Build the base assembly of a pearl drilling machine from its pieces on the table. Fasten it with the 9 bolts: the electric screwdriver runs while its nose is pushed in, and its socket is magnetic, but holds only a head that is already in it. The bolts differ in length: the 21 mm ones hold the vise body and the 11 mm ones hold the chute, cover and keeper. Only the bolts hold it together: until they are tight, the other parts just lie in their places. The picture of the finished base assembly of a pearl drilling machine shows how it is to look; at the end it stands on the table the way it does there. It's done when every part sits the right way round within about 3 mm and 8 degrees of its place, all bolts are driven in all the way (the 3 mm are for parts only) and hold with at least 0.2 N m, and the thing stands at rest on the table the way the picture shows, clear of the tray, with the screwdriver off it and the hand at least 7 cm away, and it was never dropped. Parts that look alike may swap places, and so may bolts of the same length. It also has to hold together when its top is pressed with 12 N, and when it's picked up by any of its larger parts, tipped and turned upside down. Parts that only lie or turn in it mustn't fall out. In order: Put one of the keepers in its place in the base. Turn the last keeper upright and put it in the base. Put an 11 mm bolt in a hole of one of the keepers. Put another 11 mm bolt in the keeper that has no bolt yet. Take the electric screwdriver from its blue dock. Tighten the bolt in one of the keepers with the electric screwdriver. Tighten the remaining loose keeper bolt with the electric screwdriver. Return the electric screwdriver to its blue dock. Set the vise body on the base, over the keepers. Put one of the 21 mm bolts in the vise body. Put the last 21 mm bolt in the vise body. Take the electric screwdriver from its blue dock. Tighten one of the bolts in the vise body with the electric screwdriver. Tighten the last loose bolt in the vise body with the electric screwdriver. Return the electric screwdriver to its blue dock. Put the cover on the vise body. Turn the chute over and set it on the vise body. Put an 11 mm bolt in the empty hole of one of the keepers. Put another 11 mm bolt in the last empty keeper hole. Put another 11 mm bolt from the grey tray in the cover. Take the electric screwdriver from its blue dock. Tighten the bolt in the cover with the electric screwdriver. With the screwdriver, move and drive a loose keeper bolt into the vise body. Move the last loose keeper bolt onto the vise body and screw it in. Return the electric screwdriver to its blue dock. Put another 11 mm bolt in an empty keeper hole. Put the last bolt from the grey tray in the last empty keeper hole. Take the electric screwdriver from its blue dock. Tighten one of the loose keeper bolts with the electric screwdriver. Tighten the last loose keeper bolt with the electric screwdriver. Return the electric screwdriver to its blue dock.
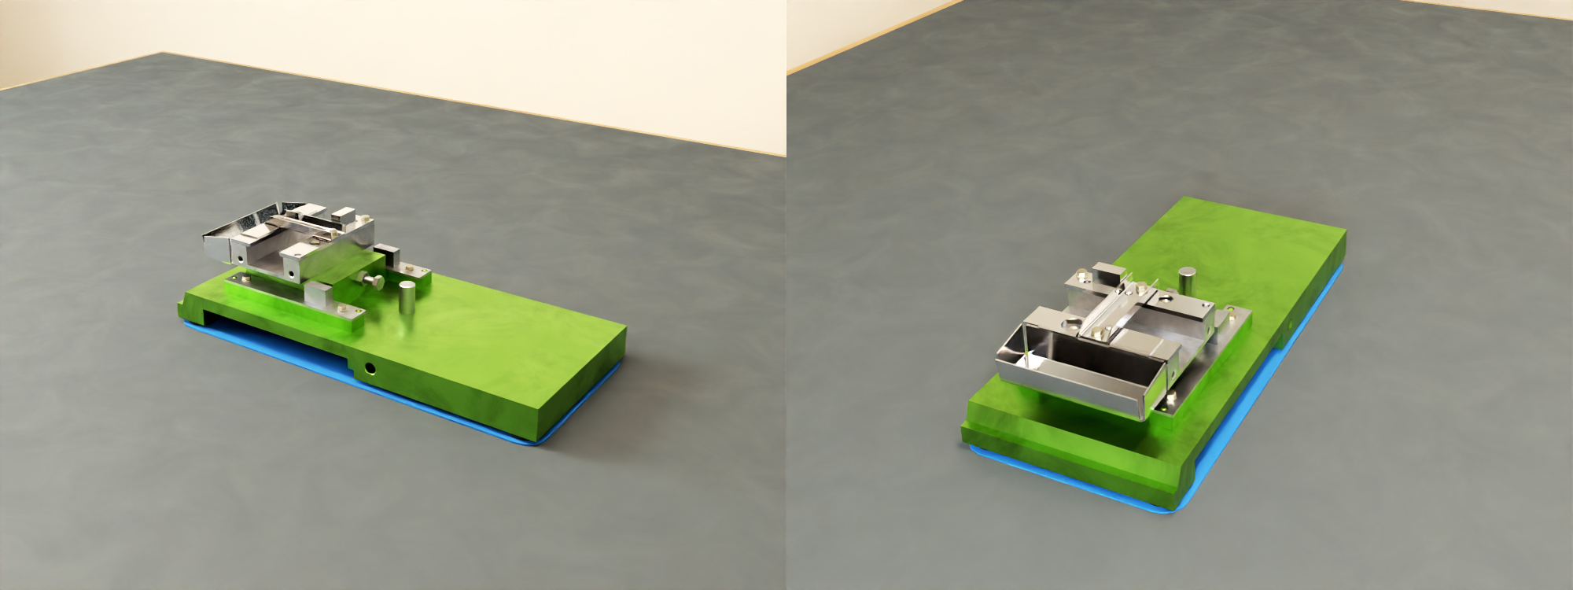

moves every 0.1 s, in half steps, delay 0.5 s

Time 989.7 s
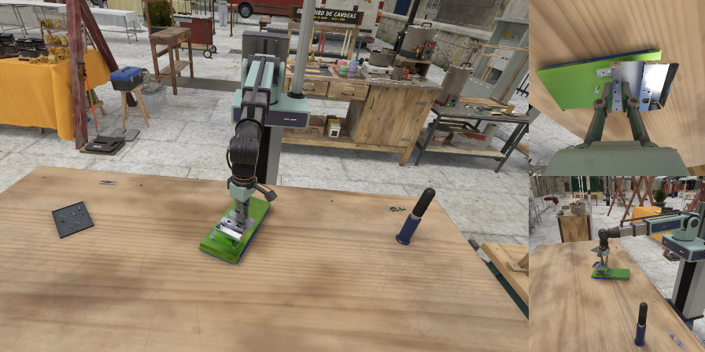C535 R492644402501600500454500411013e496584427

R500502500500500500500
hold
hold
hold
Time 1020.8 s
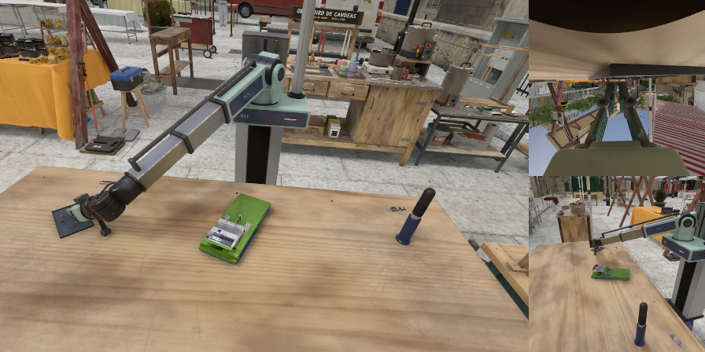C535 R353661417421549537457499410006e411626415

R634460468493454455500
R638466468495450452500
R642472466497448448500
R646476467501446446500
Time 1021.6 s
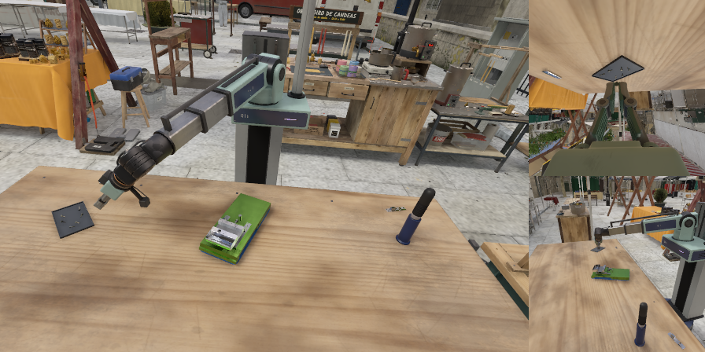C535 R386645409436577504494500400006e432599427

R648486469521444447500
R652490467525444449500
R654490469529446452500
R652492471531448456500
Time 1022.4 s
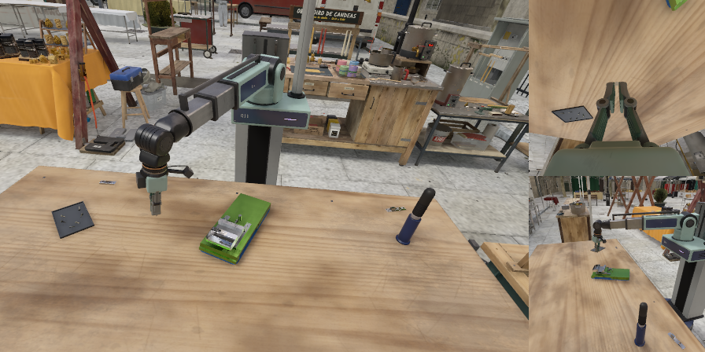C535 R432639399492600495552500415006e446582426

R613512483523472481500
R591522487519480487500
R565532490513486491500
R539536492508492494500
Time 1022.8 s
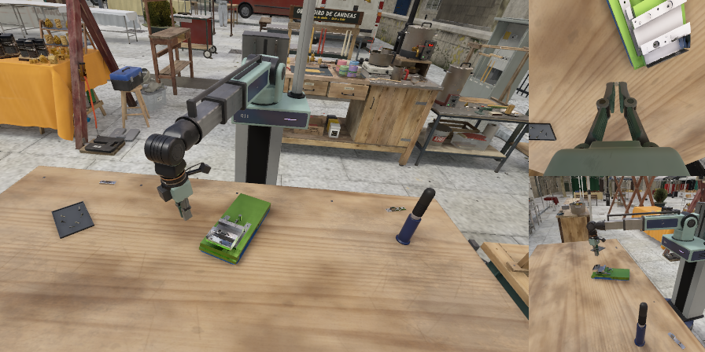C535 R455638395512599512573500431006e455581413

R518536497
R506526498
hold
hold
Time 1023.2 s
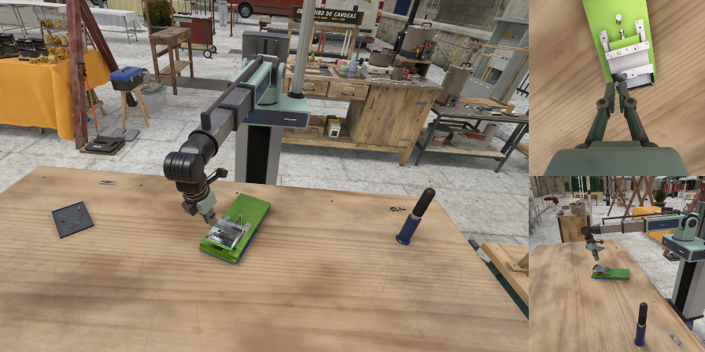C535 R473641391518594527583500444006e469586400

hold
hold
hold
hold
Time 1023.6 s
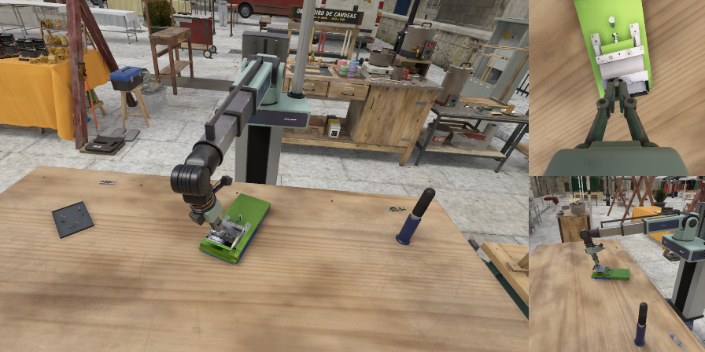C535 R475646391519594530584500446006e470590399

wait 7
R498504500
R498508502
R498510502
R498512500
R500510500
R500508500
R500506500
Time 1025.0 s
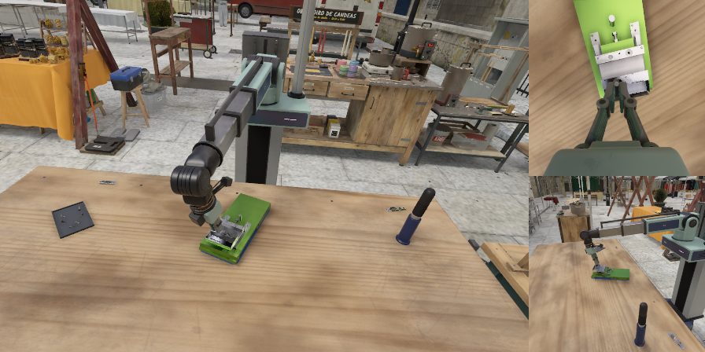C535 R475646391519594529584500446006e470590398

R500504500
hold
hold
hold
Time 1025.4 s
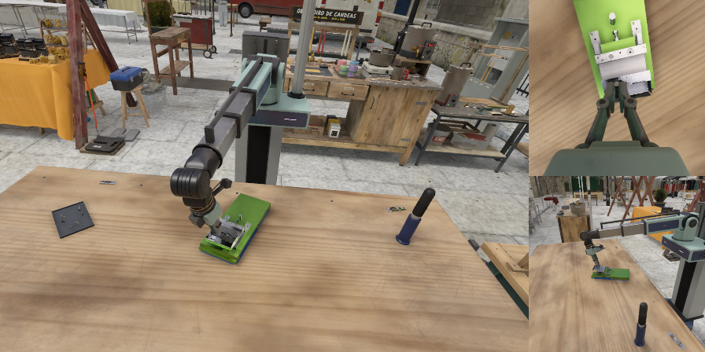C535 R475648391519594530584500446006e470592398

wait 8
R500502500
hold
R500502498
hold
hold
hold
R502500500
R502500502
R504502502
R504502504
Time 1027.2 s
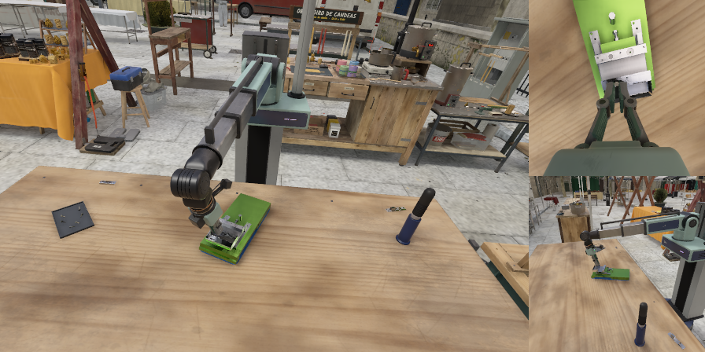C535 R475648391519594530584500446006e470592398

hold
hold
R502502504
hold
R500502506
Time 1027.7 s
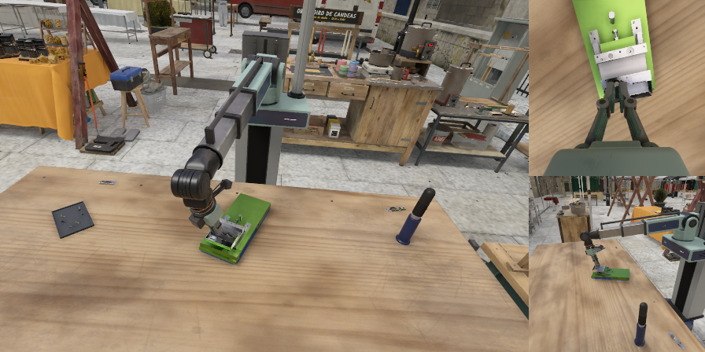C535 R475649391519594529584500446006e470592399

R500502504
hold
R500502502
R498502502
R498502500
hold
R500502500
hold
R502500502
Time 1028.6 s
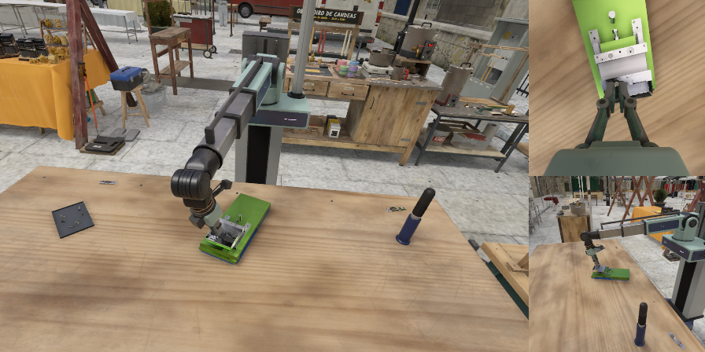C535 R475649391519594529584500446006e470593399

R502500502
R502502502
hold
hold
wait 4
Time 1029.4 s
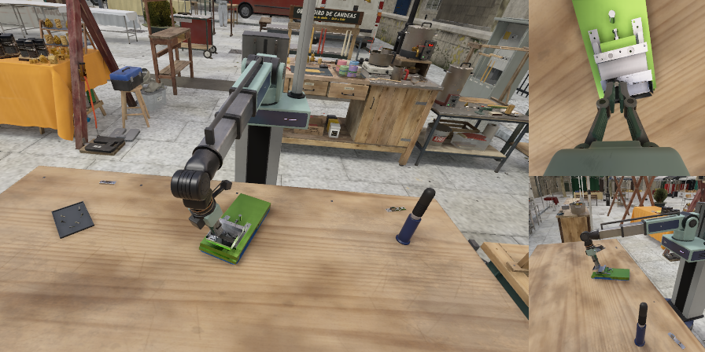C535 R475649391519594529584500446006e470593399

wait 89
R500502500
hold
R500504500
R500502500500500500515
R500502500500500500505
hold
R500502502
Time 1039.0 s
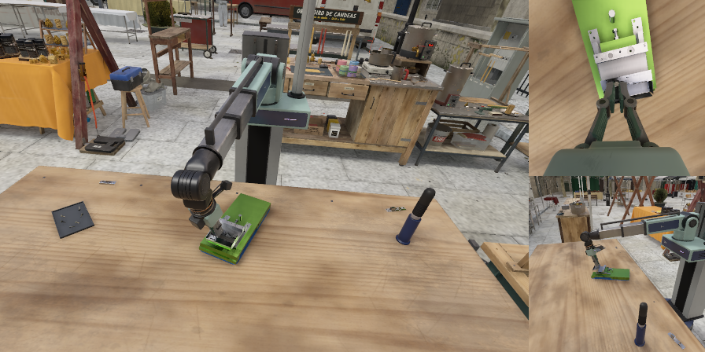C535 R475649391519594529584500446006e470593399

hold
hold
R502498500
R502488502
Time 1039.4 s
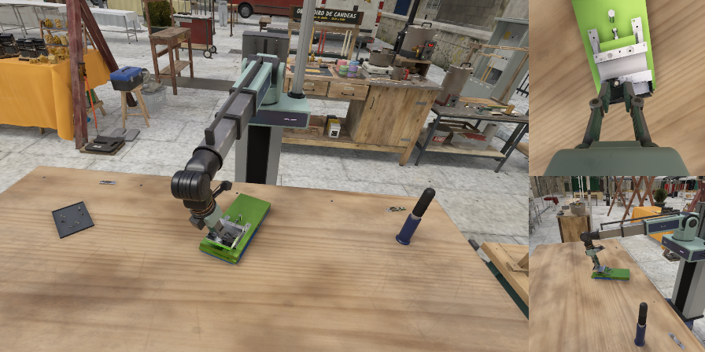C535 R475650391519594529584500446021e470593398

R498476504
R482462507500506500500
R457456510498514502500
R423466515498526504500
R393480522496536506500
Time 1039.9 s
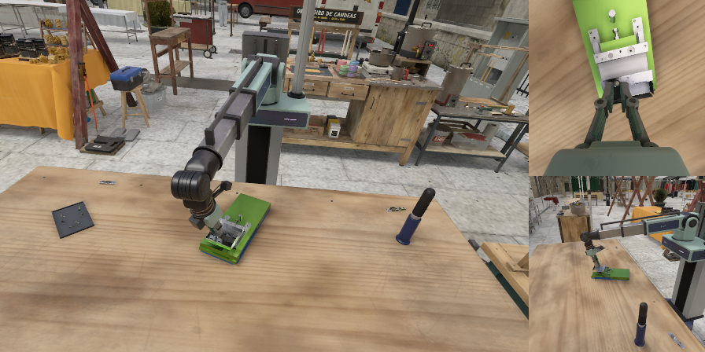C535 R475650391519594529584500446011e470593399

R372496525496546508500
R362506526495556510500
R360512528497562512500
R358518528497568514500
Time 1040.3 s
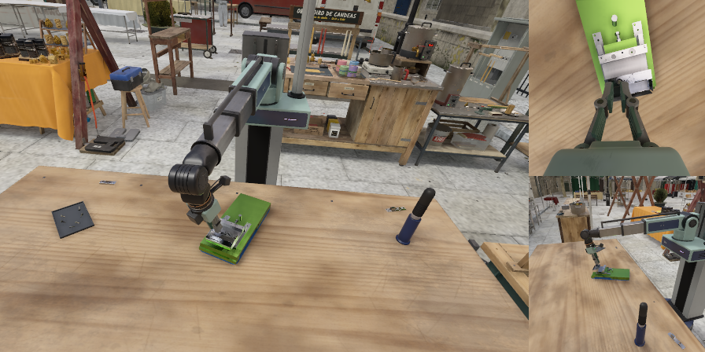C535 R473645392520594529583500444011e468589400

R356520530499572514500
R356522532499576516500
R356524534501578516500
R356526534503580516500
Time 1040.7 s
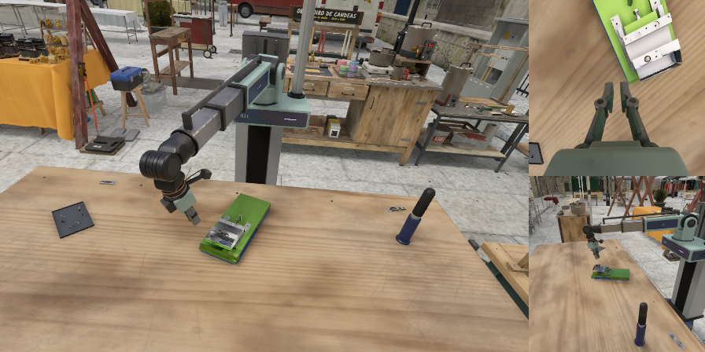C535 R455643395522595522568501426011e451587407

R358526534505580516500
R358526532507580514500
R358526532507578514500
R358528534509578513500
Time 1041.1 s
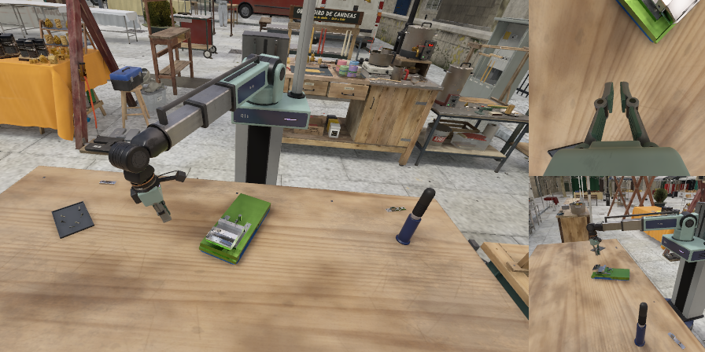C535 R432646400522597512535504406011e432588415

R356528534509576513500
R356526532511572511500
R356526532512568509500
R360524530512562507500
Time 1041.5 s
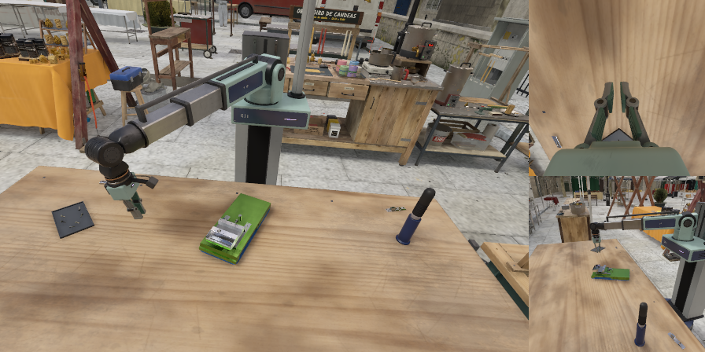C535 R410650405518598506491507401011e414591422

R370522528510552507500
R384516525508544504500
R403512520506534504500
R419510517506526502500
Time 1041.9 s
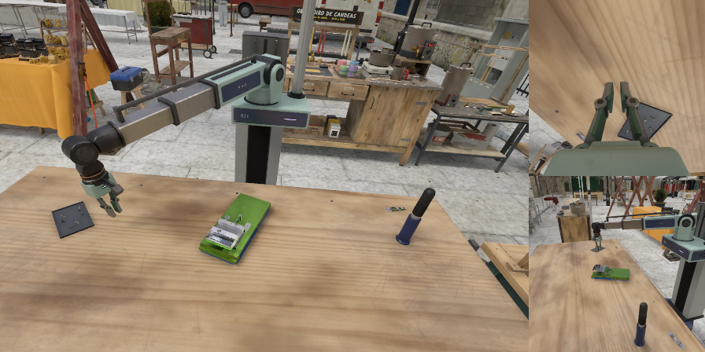C535 R387654411514599504450511414011e396595427

R439510514504518502500
R455508511502512502500
R473506508
R488502503
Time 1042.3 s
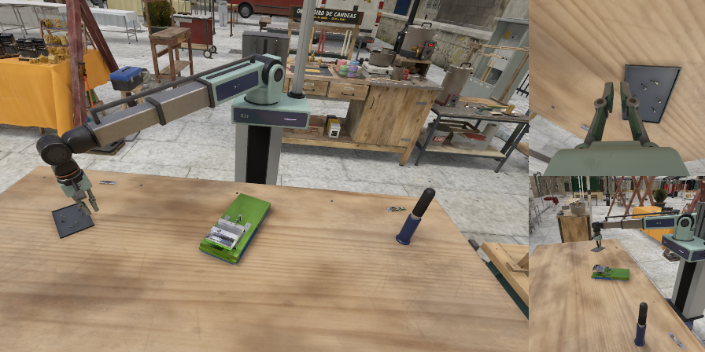C535 R366658415512599506426513434011e377598429

hold
hold
hold
hold
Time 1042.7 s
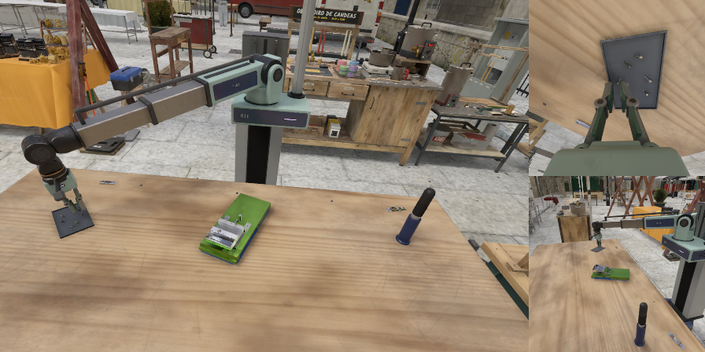C535 R355659418512599507418514444011e367600430

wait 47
R496504506
R491510515
R484518525
R482526531502502500500
R484530527
R491530517
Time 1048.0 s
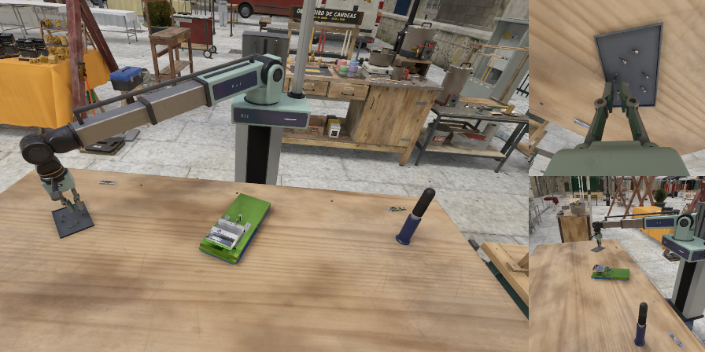C535 R353659418511599507418513445011e366600431

R496522508500500500500
hold
hold
hold
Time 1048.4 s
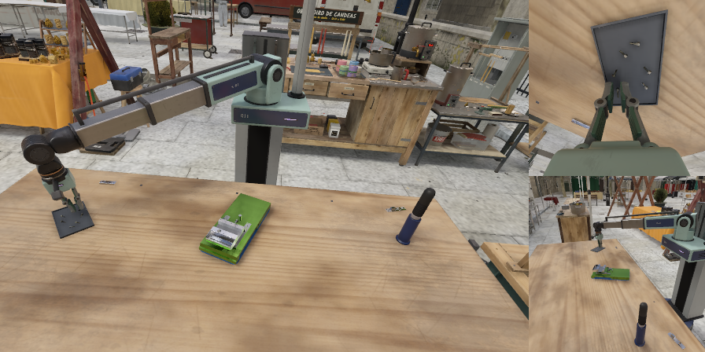C535 R351662422511599507417513445011e363603434

R500502500500500500489
hold
hold
hold
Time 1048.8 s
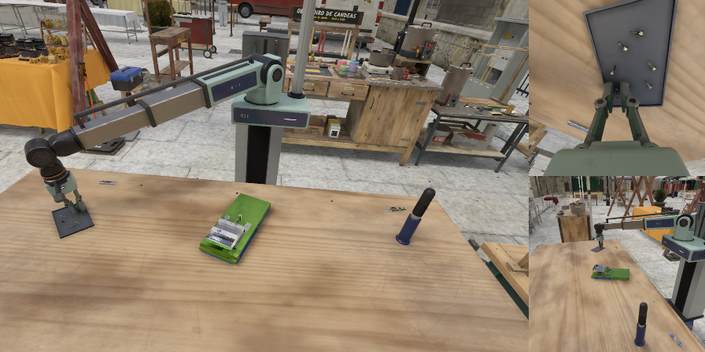C535 R350665423512599507417514446011e363605435

hold
hold
hold
hold
hold
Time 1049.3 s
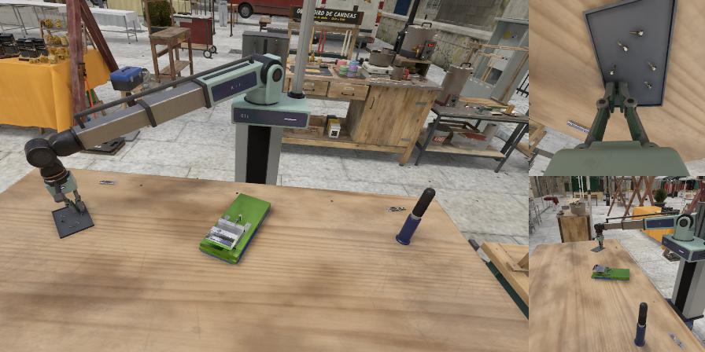C535 R350666423511599507417513446006e363605435

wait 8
R500492500
R496480500500498500500
R482478499500492500500
R464486500500484502500
R464504500500484502500
R474518500
R488518499
R496512500
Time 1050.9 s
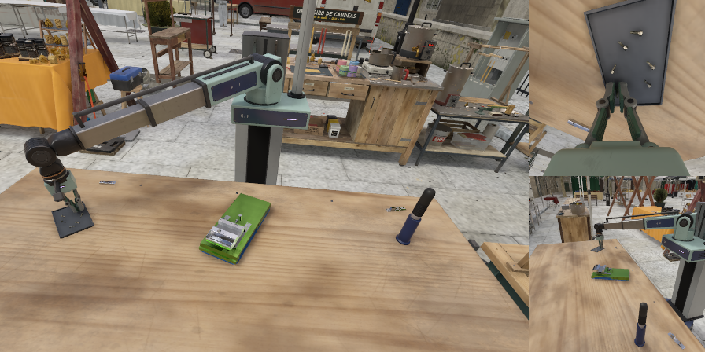C535 R350664423511599507417514445006e363605435

hold
hold
hold
hold
